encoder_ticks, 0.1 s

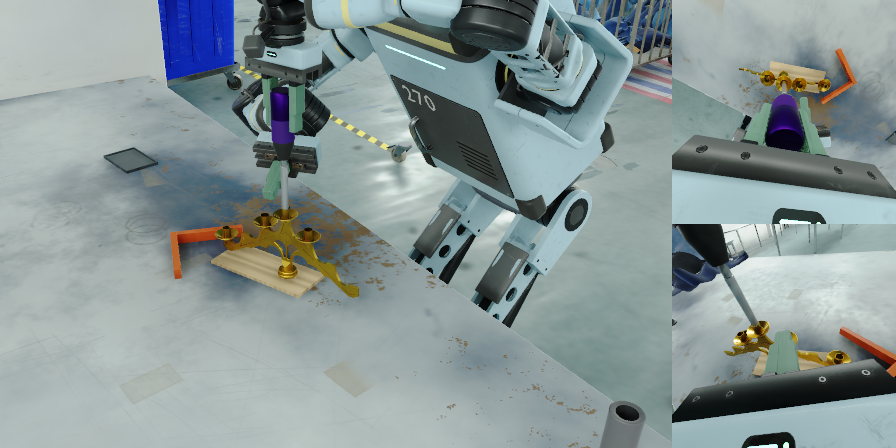R joints 75 30 -67 130 7 -59 50, 488 23 896, 71 62 -34, 66 -76 0, 0. L joints 154 24 -104 95 118 -88 -93, 494 88 1045, 1 0 -100, 34 -94 0, 36. Torso joints 354. Base. Camera 1000 1012 1442, -48 -73 -48, -84 54 1
2898,2392,1284,3525,2122,1376,2613,0,3795,2319,862,3127,3396,1050,989,36,354,0,0,2048

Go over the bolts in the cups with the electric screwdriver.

2898,2392,1284,3525,2122,1376,2613,0,3794,2319,862,3128,3394,1051,988,0,354,0,0,2048
